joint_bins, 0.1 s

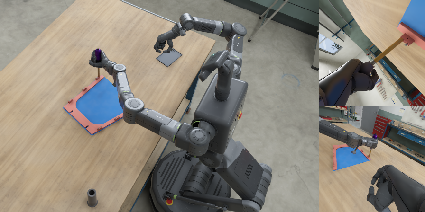R joints 85 79 -63 115 101 -63 21, 450 -277 193, -12 33 -94, 94 35 0, 0, tips 17 36 106, 19 58 108, 7 44 74, -10 40 66, -21 39 60. L joints 93 -1 -102 51 1 -35 6, 791 -50 154, 93 36 -9, -34 93 14, 0, tips 36 -63 103, 20 -35 71, 5 -34 71, -9 -30 67, -21 -29 65. Torso joints 192. Base. Camera 1 1078 1631, 17 -57 -80, -89 -43 12

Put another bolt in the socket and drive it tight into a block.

128 128 128 128 128 128 128 1 128 128 128 128 128 128 128 128 128 128 128 128 128 128 128 128 128 128 128 127 128 128 0 128 128 128 128 128 128 128 128 128 128 128 128 128 128 128 128 128 128 128
